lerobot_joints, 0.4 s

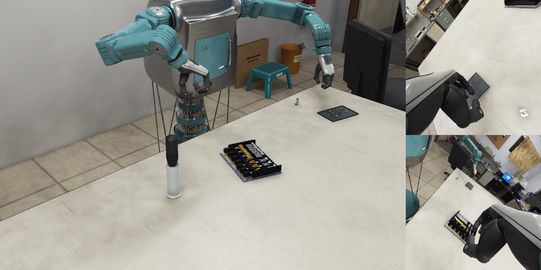R joints 84 70 -55 81 113 -90 -57, 495 -406 267, 0 0 -100, 34 94 0, 7, tips 18 31 107, 18 63 108, 6 44 74. L joints 72 65 -70 108 67 -68 27, 496 306 107, -22 8 -97, -93 29 24, 7, tips 18 -32 106, 18 -63 108, 7 -44 74. Torso joints 258. Base. Camera 1448 -1246 823, -65 59 -48, 67 74 0
{"right_j1.pos": 84.0, "right_j2.pos": 69.8, "right_j3.pos": -55.2, "right_j4.pos": 80.5, "right_j5.pos": 113.2, "right_j6.pos": -89.6, "right_j7.pos": -57.4, "right_grip.pos": 7, "right_thumb_x.pos": 17.7, "right_thumb_y.pos": 31.3, "right_thumb_z.pos": 106.5, "right_index_x.pos": 18.0, "right_index_y.pos": 63.0, "right_index_z.pos": 107.5, "right_middle_x.pos": 6.1, "right_middle_y.pos": 43.6, "right_middle_z.pos": 74.1, "left_j1.pos": 72.3, "left_j2.pos": 64.5, "left_j3.pos": -70.3, "left_j4.pos": 108.5, "left_j5.pos": 66.8, "left_j6.pos": -67.7, "left_j7.pos": 26.9, "left_grip.pos": 7, "left_thumb_x.pos": 18.1, "left_thumb_y.pos": -31.7, "left_thumb_z.pos": 105.8, "left_index_x.pos": 18.0, "left_index_y.pos": -62.8, "left_index_z.pos": 108.0, "left_middle_x.pos": 6.6, "left_middle_y.pos": -43.7, "left_middle_z.pos": 74.1, "t1.pos": 257.8, "forward.pos": 0.0, "left.pos": 0.0, "turn_left.pos": 0.0}

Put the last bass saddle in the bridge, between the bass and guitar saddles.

{"right_j1.pos": 83.8, "right_j2.pos": 69.9, "right_j3.pos": -55.3, "right_j4.pos": 80.6, "right_j5.pos": 113.2, "right_j6.pos": -89.4, "right_j7.pos": -57.5, "right_grip.pos": 7, "right_thumb_x.pos": 17.8, "right_thumb_y.pos": 31.2, "right_thumb_z.pos": 106.5, "right_index_x.pos": 18.0, "right_index_y.pos": 62.6, "right_index_z.pos": 108.2, "right_middle_x.pos": 6.6, "right_middle_y.pos": 43.8, "right_middle_z.pos": 74.2, "left_j1.pos": 56.8, "left_j2.pos": 61.0, "left_j3.pos": -54.6, "left_j4.pos": 104.0, "left_j5.pos": 74.8, "left_j6.pos": -61.0, "left_j7.pos": -4.5, "left_grip.pos": 7, "left_thumb_x.pos": 18.2, "left_thumb_y.pos": -31.4, "left_thumb_z.pos": 105.6, "left_index_x.pos": 18.0, "left_index_y.pos": -62.8, "left_index_z.pos": 108.0, "left_middle_x.pos": 6.6, "left_middle_y.pos": -43.8, "left_middle_z.pos": 73.6, "t1.pos": 259.3, "forward.pos": 0.0, "left.pos": 0.0, "turn_left.pos": 0.0}
